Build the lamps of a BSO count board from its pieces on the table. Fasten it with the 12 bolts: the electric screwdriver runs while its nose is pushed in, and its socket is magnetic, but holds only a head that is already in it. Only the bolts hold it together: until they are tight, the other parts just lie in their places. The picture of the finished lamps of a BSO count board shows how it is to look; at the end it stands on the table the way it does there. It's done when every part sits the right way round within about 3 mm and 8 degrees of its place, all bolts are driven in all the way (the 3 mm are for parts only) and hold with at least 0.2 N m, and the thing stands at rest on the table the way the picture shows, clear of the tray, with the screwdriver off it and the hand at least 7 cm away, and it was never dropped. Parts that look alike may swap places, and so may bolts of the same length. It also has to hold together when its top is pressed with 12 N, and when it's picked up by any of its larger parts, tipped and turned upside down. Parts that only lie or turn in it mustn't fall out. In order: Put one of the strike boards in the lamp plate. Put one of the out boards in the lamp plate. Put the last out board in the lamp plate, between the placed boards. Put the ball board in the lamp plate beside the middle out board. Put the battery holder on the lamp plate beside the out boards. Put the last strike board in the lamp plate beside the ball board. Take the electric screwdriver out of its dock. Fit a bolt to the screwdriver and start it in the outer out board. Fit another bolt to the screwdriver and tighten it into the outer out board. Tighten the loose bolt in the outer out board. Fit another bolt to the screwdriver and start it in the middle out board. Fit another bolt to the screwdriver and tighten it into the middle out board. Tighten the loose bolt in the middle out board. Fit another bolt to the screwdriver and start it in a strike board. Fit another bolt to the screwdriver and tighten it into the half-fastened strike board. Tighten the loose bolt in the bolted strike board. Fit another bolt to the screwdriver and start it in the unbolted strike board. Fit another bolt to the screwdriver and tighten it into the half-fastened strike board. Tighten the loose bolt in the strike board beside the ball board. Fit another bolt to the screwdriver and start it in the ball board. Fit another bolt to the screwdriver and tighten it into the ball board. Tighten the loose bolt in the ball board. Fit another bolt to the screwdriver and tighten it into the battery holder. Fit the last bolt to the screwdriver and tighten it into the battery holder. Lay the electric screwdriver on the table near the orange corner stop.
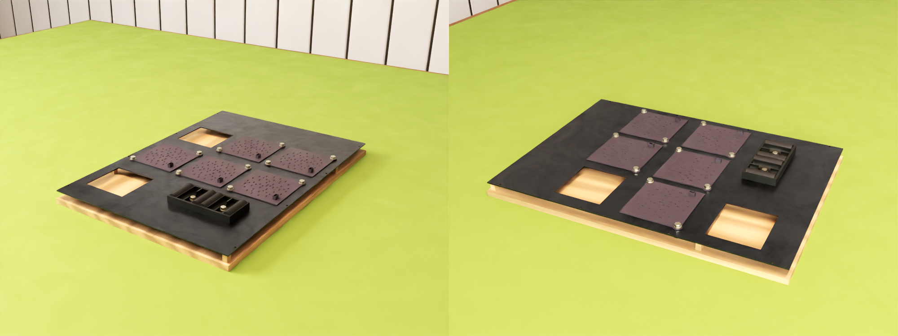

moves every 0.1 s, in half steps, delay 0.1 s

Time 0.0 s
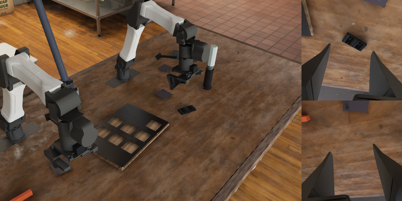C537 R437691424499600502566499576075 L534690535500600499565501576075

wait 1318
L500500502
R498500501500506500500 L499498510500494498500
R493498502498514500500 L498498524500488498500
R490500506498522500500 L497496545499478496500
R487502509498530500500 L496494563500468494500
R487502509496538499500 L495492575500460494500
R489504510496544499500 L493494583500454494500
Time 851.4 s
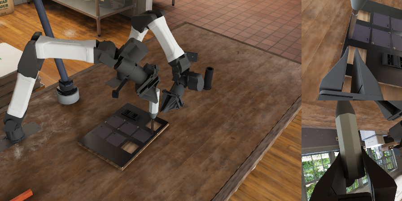C537 R510670476576564513493487599034 L519700495452553430414488550012

R511512431535502499500
R512512429536502497500
R514512429534504496500
R513506433531504493500
R513494450525502492500
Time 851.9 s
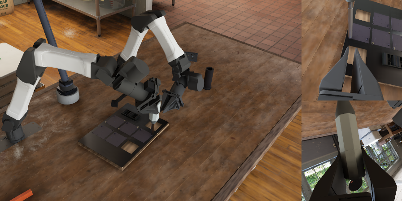C537 R511672463576557532494458590034 L518700495452553430414488550012

R513480464517500490500
R513460481509498488500
R512442493506496485500
R511428499503496482500
R510418502503494480500
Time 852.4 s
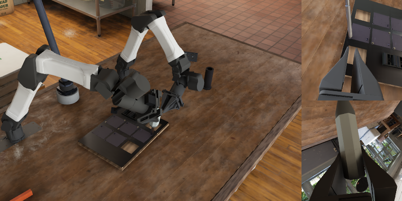C537 R510673459575555537495450586034 L518700495452553430414488550012

R513418505
R513422505
hold
hold
hold
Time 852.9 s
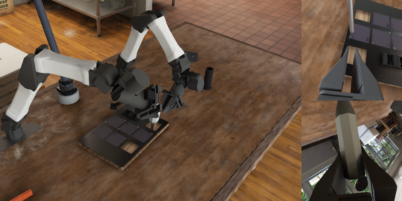C537 R510668459575554537494449586034 L518700495452553430414488550012

hold
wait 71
L500500498498500501504
L507498512499496496500
L512496532501494490500
L517492564504490484497
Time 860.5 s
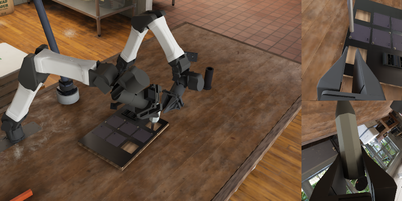C537 R510668459575554537494449586034 L519700497453554430414489549016

L522486590507486481500
L525484612511482480500
L525488622514482479500
L521492627516484479500
L519496629518486480500
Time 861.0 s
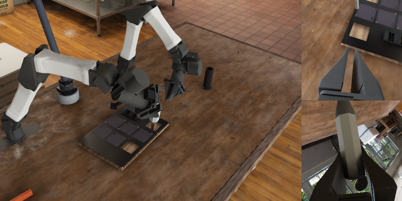C537 R510668459575554537494449586034 L525698518471564429407500538013

L519494629517486482500
L521494629519486482500
L525492630519486482500
L527492629520488480500
L532492626519488482500
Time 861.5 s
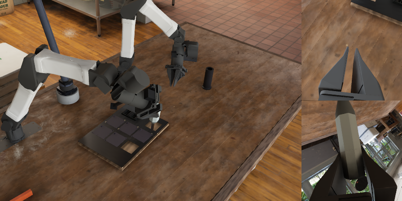C537 R510668459575554537494449586034 L531698547489577437404509527013

L534490624521490483500
L534494626522490487500
L532500626521490491500
L531508628522490495500
L530512632521492497500
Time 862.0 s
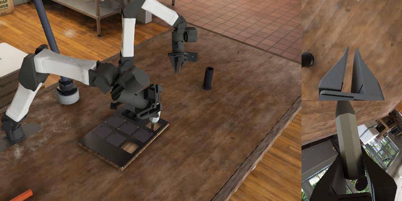C537 R510668459575554537494449586034 L537697571500585447403513521013

L531514630523492498500
L533514630523492498500
L534514626523492498500
L533514628523492500500
L531516630522492502500
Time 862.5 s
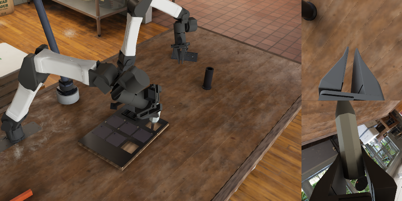C537 R510668459575554537494449586034 L544699597504592462402511517013

L530518632522492504500
L528520631523492506500
L529520629521494507500
L529522627520494509500
L530524625520494511500
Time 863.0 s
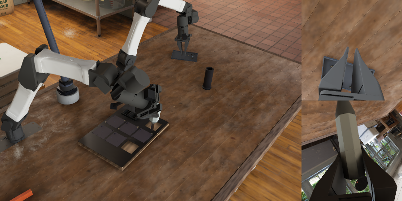C537 R510668459575554537494449586034 L550703624502597477401506513013

L528526623519494513500
L527526622519494513500
L523528613518494511500
L518532598518496511500
L513536571514496510500
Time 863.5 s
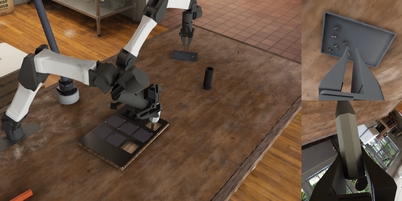C537 R510668459575554537494449586034 L556707648496600491400497509013

L509540546510496511500
L505536522506496510500
L503528511502498509500
L501518504
hold
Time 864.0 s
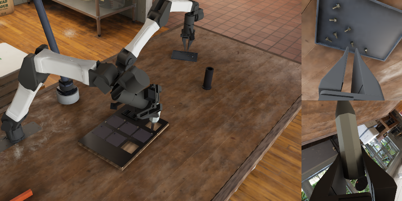C537 R510668459575554537494449586034 L557712653490599495401491508013

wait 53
L500514498500502502500
L499518498498504501500
L499524498497506503500
L497528495497508503500
L497530497497510503500
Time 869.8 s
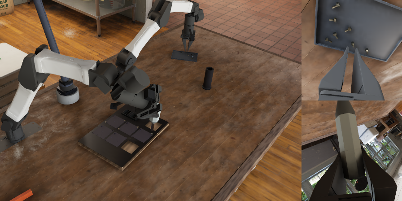C537 R510668459576554537494449586034 L557714653491599495401491511013

L499530498497510503500
L499526498497510503500
hold
L500518498
hold
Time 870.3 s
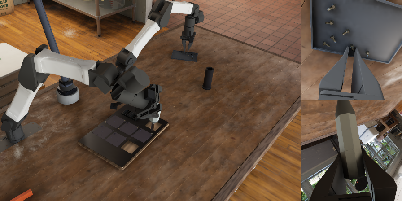C537 R510668459576554537494449586034 L557716654490599495401491514013

hold
hold
hold
hold
hold
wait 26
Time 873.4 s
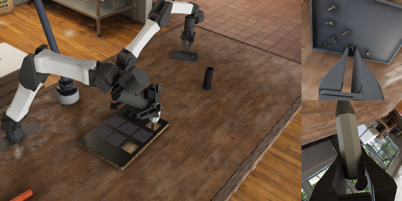C537 R510668459576554537494449586034 L557716654490599495401491514013

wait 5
L500520498499504504497
hold
hold
L501518496500502502497
hold
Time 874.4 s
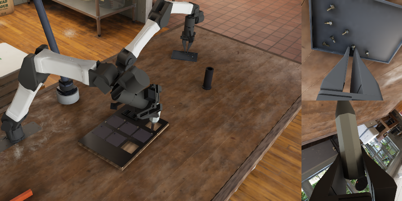C537 R510668459576554537494449586034 L557716654490599495402491515004

L500520498500502502497
hold
hold
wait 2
L499518498499502504506
hold
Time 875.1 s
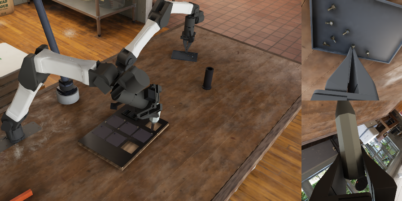C537 R510668459576554537494449586034 L557716654490599495401491515002

hold
L500518498500502502506
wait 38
R511448507 L500514498
R511444507499494481500 L502494500499502498500
R510434511495494480500 L504470501500502492500
R500416525491492477500 L506458485497506489500
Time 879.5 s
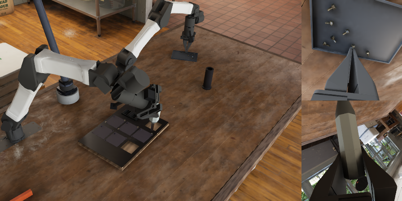C537 R510667460575554537493450586034 L557715653491599494401492515002

R487396542488490474500 L505450464495510486500
R479376567484488465500 L499442438489514487500
R471362588482486458500 L492442409482516491500
R461362604481486454500 L492450385476518496500
R458370609481486454500 L488460371473518501500
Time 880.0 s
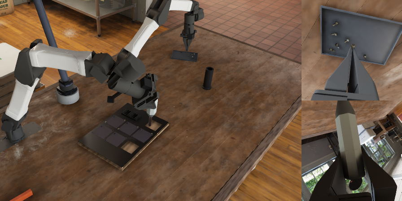C537 R506659470577553537486458590034 L557707643496599487402499522002

R455382610482486456500 L484468368473518501500
R457394611484488457500 L480470369473516501500
R457400611489490456500 L476470368473516501500
R457404613491490454500 L471470371472516503500
R454402614495490453500 L465474371472514505500
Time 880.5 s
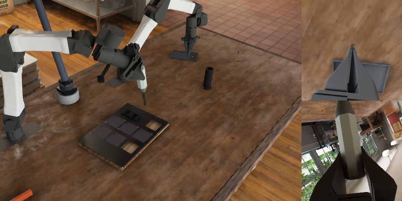C537 R495649492581545538472472592034 L555702616492594468406503533002

R455400612498490452500 L456476373473514508500
R462408600500492451500 L452476374473514510500
R474418584504494453500 L447474375475514510500
R488432563506496460500 L444474378474514512500
R503442544507498465500 L439474381475514516500
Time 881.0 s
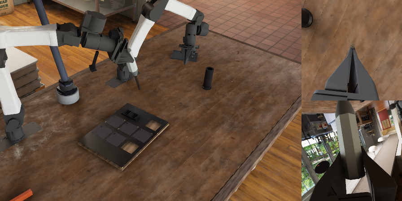C537 R485647514584535542463481591034 L545698587481585450410506543002

R512448526508500469500 L434478386475512518500
R517446515 L429480391476512521500
R518434509 L423484396476512521500
L421488395479512519500
L419490397479512519500
